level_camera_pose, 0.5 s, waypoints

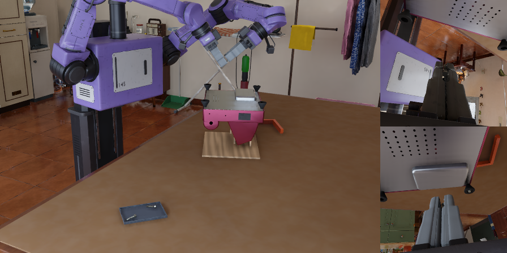R 121 278 1523, 57 82 5, -8 0 100, 5. L 145 257 1526, -75 66 -5, 7 0 -100, 6. Base. Camera 587, 0 33 94, 100 -1 0
R530569631557582505492500600005 L536564631425566495507500400006 B500500500

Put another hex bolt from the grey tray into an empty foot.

R528569631557582504492500600014 L536564631425566495507500400000
